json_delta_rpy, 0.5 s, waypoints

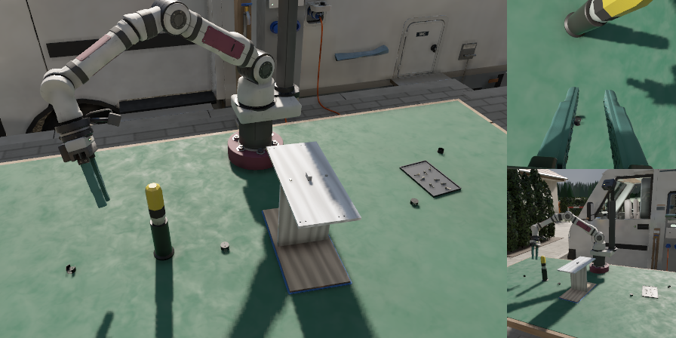R 305 -424 158, 40 17 -90, 92 -9 39, 29. Camera 1079 -308 745, -78 22 -58, 27 96 0

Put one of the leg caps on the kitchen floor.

{"arm": {"position": {"x": 14.8, "y": -66.6, "z": -57.5}, "rotation": {"roll": -23.8, "pitch": 9.8, "yaw": 29.0}}}
